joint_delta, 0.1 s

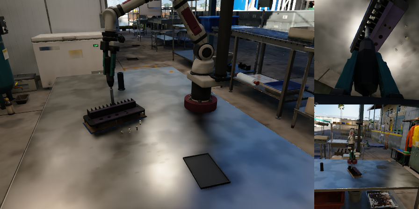R joints 7 25 89 -10 68 -68, 455 -20 223, 15 12 -98, -62 78 0, 33. Camera 518 965 480, -25 -88 -40, -96 29 -2

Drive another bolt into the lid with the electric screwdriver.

R500502503502494502467
